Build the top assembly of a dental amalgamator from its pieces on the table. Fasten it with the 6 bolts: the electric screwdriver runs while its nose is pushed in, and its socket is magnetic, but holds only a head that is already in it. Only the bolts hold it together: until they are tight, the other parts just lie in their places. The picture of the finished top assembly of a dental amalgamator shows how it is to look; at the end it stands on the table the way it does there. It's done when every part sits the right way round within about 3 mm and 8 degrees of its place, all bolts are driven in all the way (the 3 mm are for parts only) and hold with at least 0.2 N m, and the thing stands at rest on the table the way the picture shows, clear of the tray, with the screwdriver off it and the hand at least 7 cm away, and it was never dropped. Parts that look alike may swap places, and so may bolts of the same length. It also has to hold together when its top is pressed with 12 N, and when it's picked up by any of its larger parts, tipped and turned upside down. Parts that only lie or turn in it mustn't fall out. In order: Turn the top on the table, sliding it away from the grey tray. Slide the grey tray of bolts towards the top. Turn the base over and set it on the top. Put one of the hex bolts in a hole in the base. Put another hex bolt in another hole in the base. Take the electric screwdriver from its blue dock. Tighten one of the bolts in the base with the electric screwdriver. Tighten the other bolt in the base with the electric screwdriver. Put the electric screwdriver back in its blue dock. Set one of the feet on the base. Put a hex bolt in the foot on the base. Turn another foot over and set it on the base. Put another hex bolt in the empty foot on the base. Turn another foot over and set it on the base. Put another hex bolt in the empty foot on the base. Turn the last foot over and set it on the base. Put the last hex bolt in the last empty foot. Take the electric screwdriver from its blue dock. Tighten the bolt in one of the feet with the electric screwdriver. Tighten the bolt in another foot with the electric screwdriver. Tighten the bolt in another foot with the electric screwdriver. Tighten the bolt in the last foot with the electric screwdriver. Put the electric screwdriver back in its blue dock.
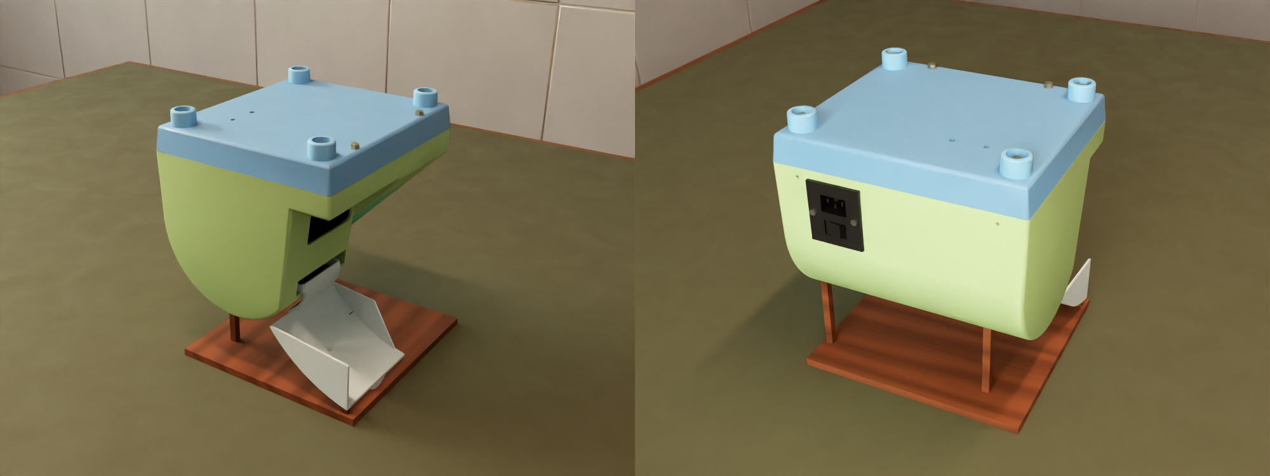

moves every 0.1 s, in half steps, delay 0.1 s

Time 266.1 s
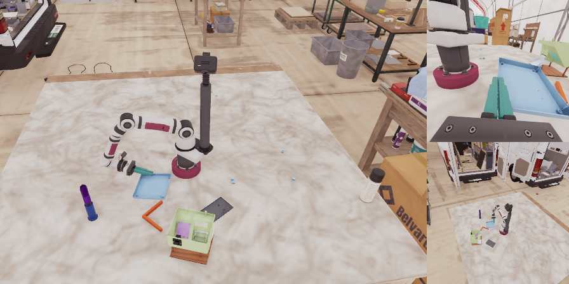C538 R427797555597517480480502402001

R409522537501532502500
R419522535498534505500
R432520529497534508500
R442518522496534511500
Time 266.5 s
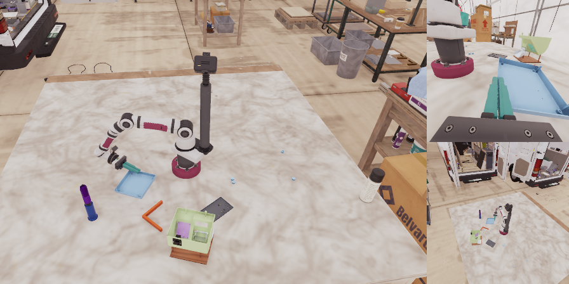C538 R408801563588519457456501410001

R447516518496536511500
R450514516496536511500
R452516515497536512500
R455518516499534512500
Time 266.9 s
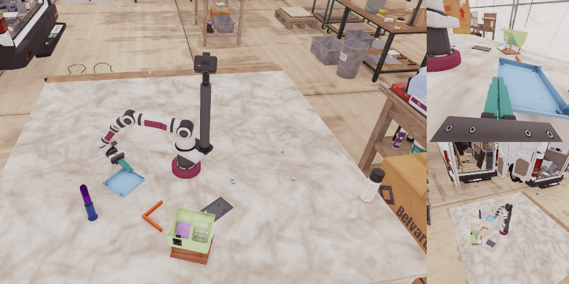C538 R397804567573523435434494425001

R459520517499530512500
R465524516501524511500
R474528514502518510500
R483528510501514506500
